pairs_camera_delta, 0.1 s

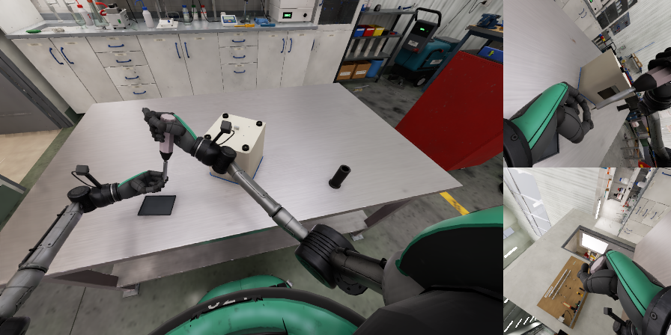R -267 -107 394, -80 3 -59, -38 -79 48, 0, tips 36 65 102, 20 37 70, 5 35 70, -9 29 68, -21 28 67. L -283 56 558, 98 17 -4, -14 57 -81, 0, tips 18 -41 105, 19 -53 107, 7 -44 66, -10 -42 59, -21 -40 53. Base. Camera 574, 2 -64 -77

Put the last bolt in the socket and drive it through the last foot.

R: position x=+1 y=-9 z=-10 rotation rx=+0.5 ry=+0.8 rz=-0.6 thumb thumb_x=-3 thumb_y=+7 thumb_z=-5 index index_x=+1 index_y=+6 index_z=-17 middle middle_x=-1 middle_y=+8 middle_z=-14 ring ring_x=-1 ring_y=+11 ring_z=-18 little little_x=-1 little_y=+13 little_z=-20 | L: position x=+0 y=+0 z=+0 grip=+1 thumb thumb_x=-1 thumb_y=+7 thumb_z=+1 index index_x=-1 index_y=-6 index_z=+0 middle middle_x=+0 middle_y=+0 middle_z=+5 ring ring_x=+0 ring_y=+2 ring_z=+3 little little_x=+1 little_y=+2 little_z=+3 | base forward=+0 left=+0 turn_left=+0.0
